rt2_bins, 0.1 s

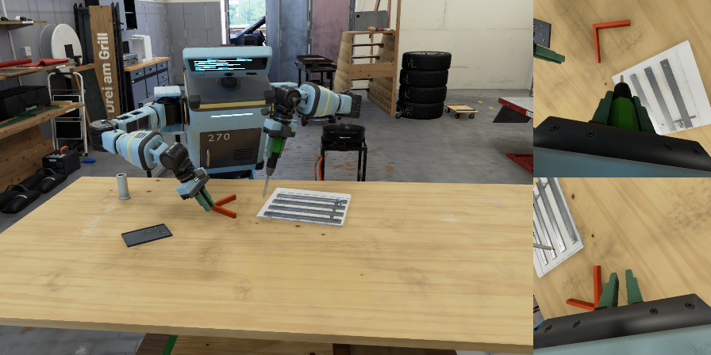R 540 -155 84, 4 48 -88, 70 -64 -31, 14. L 471 92 222, -2 -24 -97, -33 92 -22, 32. Base. Camera 1881 -287 681, -91 23 -35, 25 97 -2

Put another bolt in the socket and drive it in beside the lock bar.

0 127 118 126 120 141 100 216 116 134 125 140 127 128 255 128 128 128
